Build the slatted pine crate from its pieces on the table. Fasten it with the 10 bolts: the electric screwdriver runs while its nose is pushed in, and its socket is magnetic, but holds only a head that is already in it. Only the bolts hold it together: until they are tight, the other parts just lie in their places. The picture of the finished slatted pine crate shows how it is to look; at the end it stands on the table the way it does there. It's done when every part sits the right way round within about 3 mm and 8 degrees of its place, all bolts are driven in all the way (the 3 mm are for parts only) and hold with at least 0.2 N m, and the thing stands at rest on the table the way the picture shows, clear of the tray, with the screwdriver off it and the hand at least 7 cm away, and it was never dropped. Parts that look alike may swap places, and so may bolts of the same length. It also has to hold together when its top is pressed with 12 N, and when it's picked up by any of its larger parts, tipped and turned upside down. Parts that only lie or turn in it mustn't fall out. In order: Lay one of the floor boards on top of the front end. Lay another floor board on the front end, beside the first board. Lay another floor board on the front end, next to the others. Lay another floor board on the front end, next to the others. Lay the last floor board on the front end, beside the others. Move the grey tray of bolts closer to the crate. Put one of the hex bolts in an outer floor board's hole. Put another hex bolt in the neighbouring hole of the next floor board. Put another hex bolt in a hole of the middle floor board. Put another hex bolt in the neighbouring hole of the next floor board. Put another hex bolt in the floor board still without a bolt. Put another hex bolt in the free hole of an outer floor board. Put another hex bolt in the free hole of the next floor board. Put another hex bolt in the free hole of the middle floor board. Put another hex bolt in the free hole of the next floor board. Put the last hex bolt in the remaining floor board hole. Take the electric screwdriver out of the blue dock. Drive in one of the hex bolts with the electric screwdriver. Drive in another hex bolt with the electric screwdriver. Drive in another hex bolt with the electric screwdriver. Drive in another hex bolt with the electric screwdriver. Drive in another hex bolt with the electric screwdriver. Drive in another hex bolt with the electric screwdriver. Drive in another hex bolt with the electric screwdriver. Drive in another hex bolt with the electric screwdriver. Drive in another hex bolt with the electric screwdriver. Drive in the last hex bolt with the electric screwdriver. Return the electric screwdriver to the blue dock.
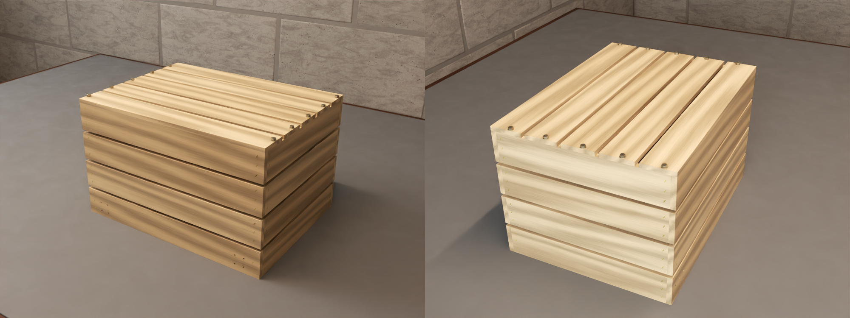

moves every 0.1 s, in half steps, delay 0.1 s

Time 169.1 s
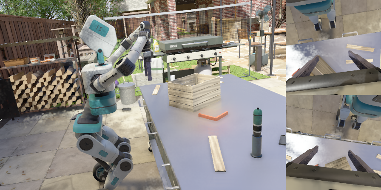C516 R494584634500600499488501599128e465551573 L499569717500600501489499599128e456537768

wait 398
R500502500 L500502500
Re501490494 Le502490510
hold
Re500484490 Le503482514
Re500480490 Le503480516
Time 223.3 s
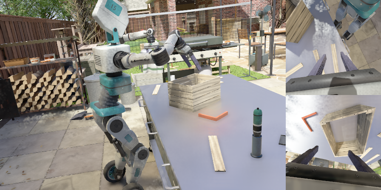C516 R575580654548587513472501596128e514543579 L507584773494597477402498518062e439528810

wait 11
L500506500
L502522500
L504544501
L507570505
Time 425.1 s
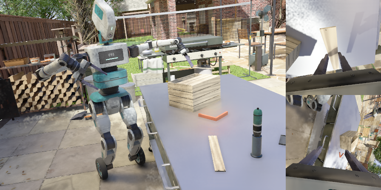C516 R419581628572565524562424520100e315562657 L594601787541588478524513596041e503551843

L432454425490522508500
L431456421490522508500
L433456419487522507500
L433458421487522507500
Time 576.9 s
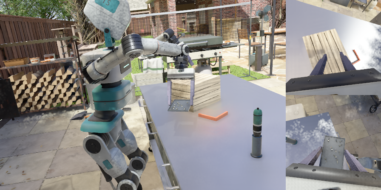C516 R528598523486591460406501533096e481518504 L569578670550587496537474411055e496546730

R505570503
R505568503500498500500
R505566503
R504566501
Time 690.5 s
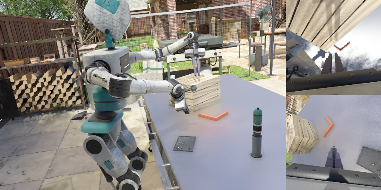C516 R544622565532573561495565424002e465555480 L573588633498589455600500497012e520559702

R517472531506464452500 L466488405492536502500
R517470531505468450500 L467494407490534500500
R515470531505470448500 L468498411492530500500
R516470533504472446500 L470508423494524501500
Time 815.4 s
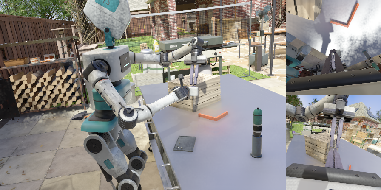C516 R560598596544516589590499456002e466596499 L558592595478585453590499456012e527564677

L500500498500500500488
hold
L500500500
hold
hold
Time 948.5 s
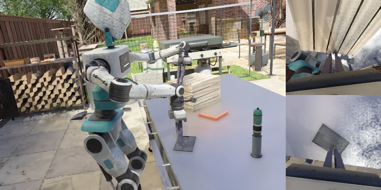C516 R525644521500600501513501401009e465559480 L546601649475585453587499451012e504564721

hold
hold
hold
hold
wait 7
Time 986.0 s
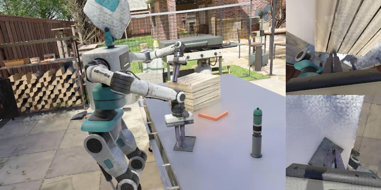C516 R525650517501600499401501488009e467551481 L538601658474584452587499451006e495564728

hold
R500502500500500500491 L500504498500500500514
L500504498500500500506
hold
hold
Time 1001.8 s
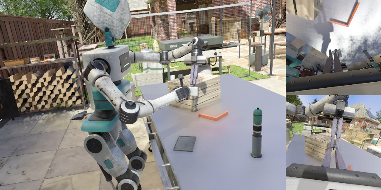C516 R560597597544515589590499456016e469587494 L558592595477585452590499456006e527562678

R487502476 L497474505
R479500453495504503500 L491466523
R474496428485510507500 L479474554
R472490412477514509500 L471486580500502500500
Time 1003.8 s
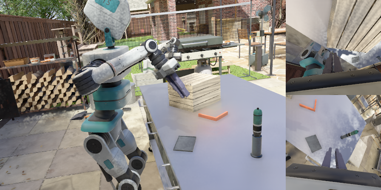C516 R532578501552585495554462425016e435544470 L531595667474584452587499451006e487558734

R488490456484510510500 L500512500
R494492473489506507500
R497496488
hold
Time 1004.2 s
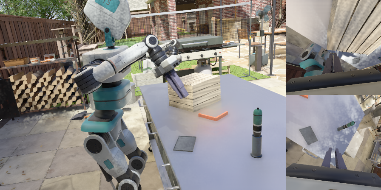C516 R530576493546587483552457426016e437543471 L531597667474584453587499451006e486559735

hold
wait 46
L500502500
L500506500
L500508500498500500500
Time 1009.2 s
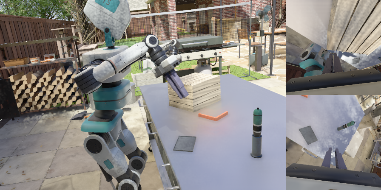C516 R530576493546587482552457426016e437543471 L531597667474584453587499451006e486559735

L500508500
L500508500
L500510500
L500510500
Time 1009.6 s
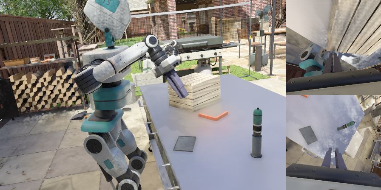C516 R530576493546587482552457426016e437543471 L531599667474584452587499451006e485559735

L500508500
L500508500
L498508498
L498510500
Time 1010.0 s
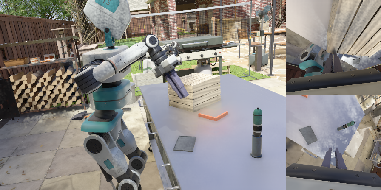C516 R530576493546587482552457426016e437543471 L531601667474584452587499451006e485559735

hold
L498508500
L500508502
hold
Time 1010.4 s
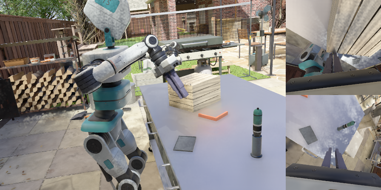C516 R530576493546587482552457426016e437543471 L531601667474584452587498451006e485559735

L500508500
hold
hold
L500508498
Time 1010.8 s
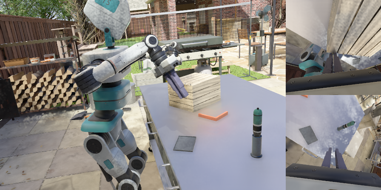C516 R530576493546587482552457426016e437543471 L531601667474584452587499451006e485559735

hold
hold
hold
hold
hold
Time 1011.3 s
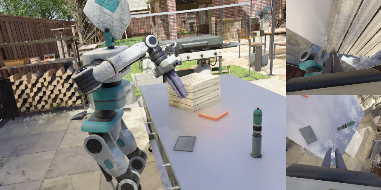C516 R530576493546587482552457426016e437543471 L531601667474584452587499451006e485559735

hold
Le500512498
hold
hold
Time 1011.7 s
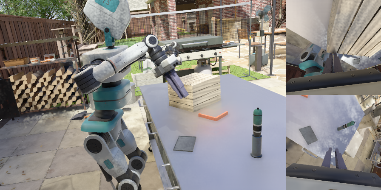C516 R530576493546587482552457426016e437543471 L531601667474584452587499451006e485560735

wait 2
L500506498
L500504498
L500502498
L500502498500500500515
L500502498500500500506
hold
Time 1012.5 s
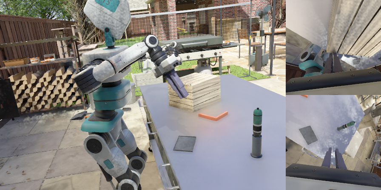C516 R530576493546587482552457426016e437542471 L531601667474584452587499451006e485560735

L500502500
hold
hold
hold
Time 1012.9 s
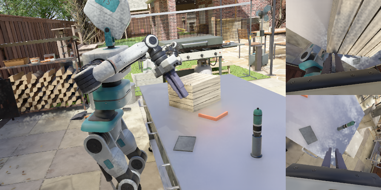C516 R530576493546587482552457426016e437542471 L531601667474584452587499451012e485560735

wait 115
R499500496498500500500 L500496500
R496502480493492504500 L504480501502500498500
R489504461485482507500 L513464503505498493500
R484508438476474513500 L536458506513496477500
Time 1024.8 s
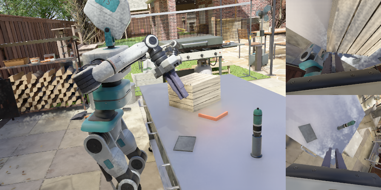C516 R529576490545587481556455430016e436543471 L532598668475585453587498451012e485560735

R480510420467466520540 L562458511521494458500
R478510411464462524540 L575458514526494451500
R475510407464460524540 L580456517529494448500
R475508407465460526540 L582456519531494448500
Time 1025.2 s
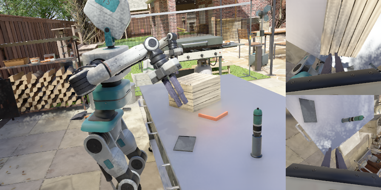C516 R525578472538588471578453459028e432544470 L545589670505595468586479453012e488558733

R475508407465460528537 L580456517530492450500
R476508409468460530500 L571460515527494455500
R476508409470460531500 L558464514524496462500
R476508411470462531500 L543472509519496473500
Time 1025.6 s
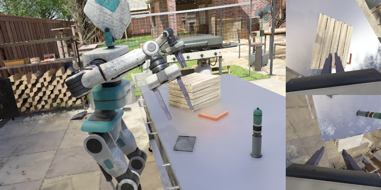C516 R519580449529586459595469501076e428546470 L563579674543590492576459449012e495557729

R476508413471462533500 L530482506512496481500
R479508423476466530500 L515492503
R482506436481474525500 L505498503502500498500
R487504452484480518500
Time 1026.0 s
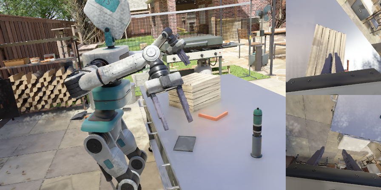C516 R515582434522584451596491527076e427546470 L567576675550586498573456448012e497557728

R493502469489486513500
R497500484
hold
R500500500498500500500
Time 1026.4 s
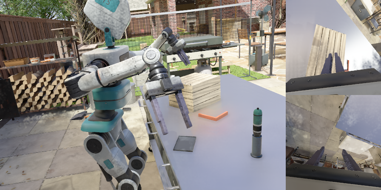C516 R513582428520583447593500536076e427546470 L567576675550586498573456448012e497557728

hold
hold
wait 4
R502500502 L498500502 B500500504
R516500507500498500500 L494500512500498500500 B500500515
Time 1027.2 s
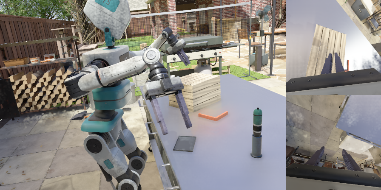C516 R513583428520582446593501536076e428546470 L567577675550586498573456448012e496557729

R539498520500494500500e527488500 L484500530500494500500 B500500529
R561498534500490500500 L476502546500490500500e455486528 B500500542
R566500541500488500500e549488508 L471500552500488500500 B500500554
R561502542500490500500 L470500548500490500500 B500500563
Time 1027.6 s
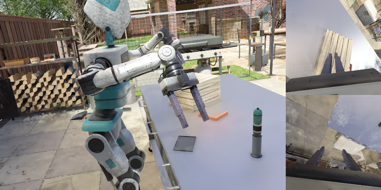C516 R535582440526582450588501547076e444545471 L557576692550586504579456458012e480555737

R549496538500492498500 L471498537500492500500 B500500568
R534500531500492500500 L475500526500494500500 B500500570
R521500520 L483500516500496500500 B500500570
B500500567
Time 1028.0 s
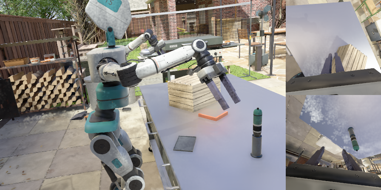C516 R577583475539582459572501569076e480543481 L530577724548586518587456480012e442552747

R497498495 L503500497 B500500560
R485498479500502498500 L516500488500504500500 B500500551
R475500461500506498500 L528500479500506500500 B500500540
R468502448500510500500 L539500475500508502500e554516502 B500500526
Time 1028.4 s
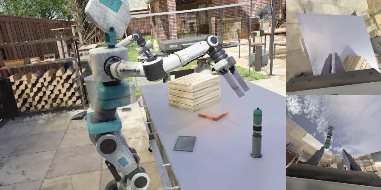C516 R599582505546582466558501581076e503543493 L507577741544586526589455497012e416552748

R461500437500510500500 L550500468500510502500 B500500511
R458500431500510500500 L552500466500510500500
R462502441502510500500 L542500470502510500500
R476500464 L527500484
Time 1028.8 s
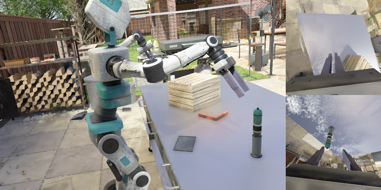C516 R595582498545582465561501579076e497545489 L512577738544586524590456494012e425556747

R491500486500502500500 L513500493500502500500
hold
R500500500
L500500500
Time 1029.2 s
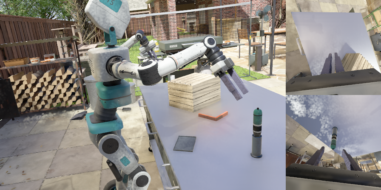C516 R592583495544582464563500578076e496546488 L515577736544586524589456492012e427557747

hold
R500500500
R500500500
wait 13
R502510498
R503528495
R510544488
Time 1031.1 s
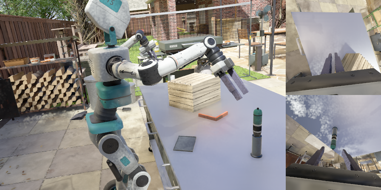C516 R593584495544582464563500578076e496546488 L515577736545586524589456492012e427557747

R522554481
R526552478
R521540483500500500500
R512524489
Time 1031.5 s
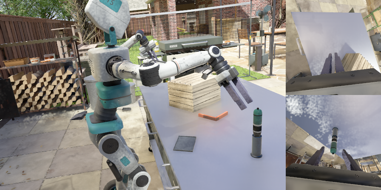C516 R597594491544582464563500578076e497547488 L515577736545586524589456492012e427557747

R505510495
hold
hold
hold
hold
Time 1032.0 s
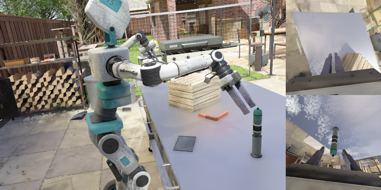C516 R598597490544582464563500578076e497548489 L515577736545586524589456492012e427557747

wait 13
R504506499
R513520493
R520534489500502502500
R524540487
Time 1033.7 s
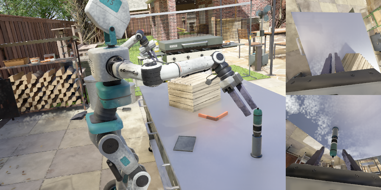C516 R600600489544582464563500578076e498548489 L515577736545586524589456492012e427557747

R523542485
R521540483
R519536483
R517530486
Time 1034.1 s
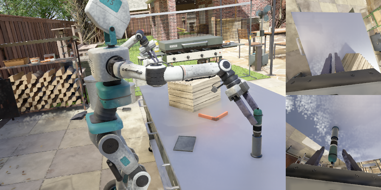C516 R606610485543583464564501577076e503550493 L515577736545586524589456492012e427557747

R512520491
R505510495
hold
hold
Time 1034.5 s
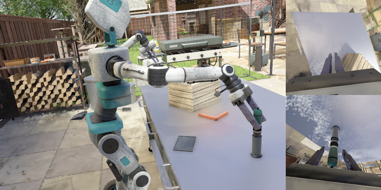C516 R607613484543583464564501577076e504550493 L515577736545586524589456492012e427557747

R500500500500500500460
R500500500500500500460
R500500502500500500460
R500500502500500500460
R500500500500500500460
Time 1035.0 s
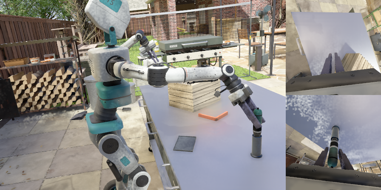C516 R607613484543583464564501577036e504550493 L515577736545586524589456492012e427557747

R500500500500500500464
hold
hold
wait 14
R500486500
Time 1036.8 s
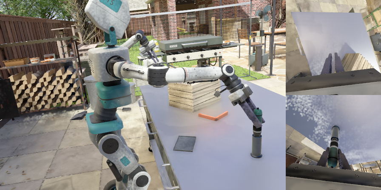C516 R607613484543583464564501577034e504550493 L515577736545586524589456492012e427557747

R500468500
R500446500
R500434500
R500424500
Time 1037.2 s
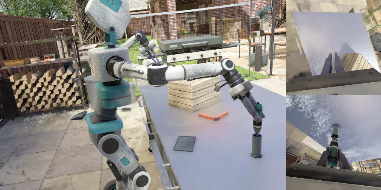C516 R607605484543583464563501577034e504549493 L515577736544586524589456492012e427557747

R500412500
R501406506
R505406515500498500500e515472513
R512418536500494498500 Le500500500
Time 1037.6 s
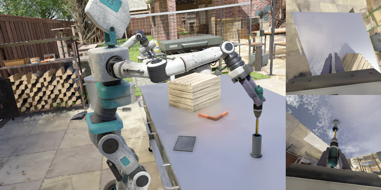C516 R608584485543583464563501578034e506544495 L515576736544586524590456492012e427556747

R520434561498490498500e526476525
R525450576498488500500
R527456584500486500500
R525462587500484498500
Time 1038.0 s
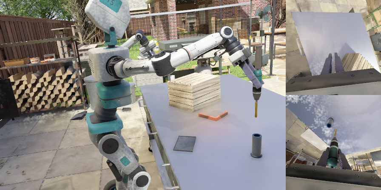C516 R612573499546583467557501582034e511540500 L515577736544586524589456492012e427557747

R527460586500484498500
R528460588500484500500
R526460588500486500500
R525460587500486498500
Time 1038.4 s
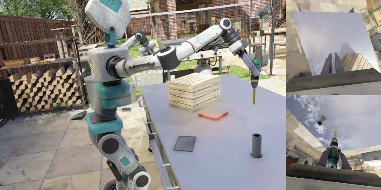C516 R619564520550583474545501589034e520535511 L515577736544586524590456492012e427557747

R527460582500486498500
R522464573500486498500
R520470563500488498500
R515476548502492500500
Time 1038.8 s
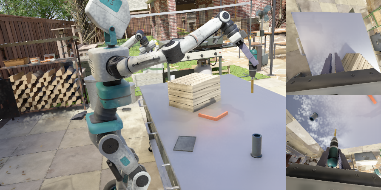C516 R623557535552582478537501593034e524531519 L515577736544586524590456492012e427557747

R512482534502494500500
R506488519
R502494508
hold
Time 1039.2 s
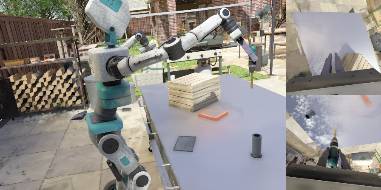C516 R626554541553582481534500594034e527529526 L515577736544586524589456492012e427557747

hold
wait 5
R501498506500498500500 L497500503 B500500506
R507498523500496500500 L484500510500496500500 B500500518
R513496550498494500500 L468500522500492500500 B500500530
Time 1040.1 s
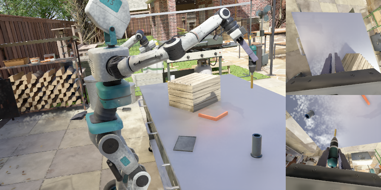C516 R627554545554583482531500595034e529529529 L513576738544586525590456494012e423556747

R516494570498492500500 L457502528500492500500 B500500541
R514496573498490498500 L453502527500492500500 B500500552
R511496567500490498500 L454498523500490500500 B500500560
R505496560500492498500 L457498518498492500500 B500500566
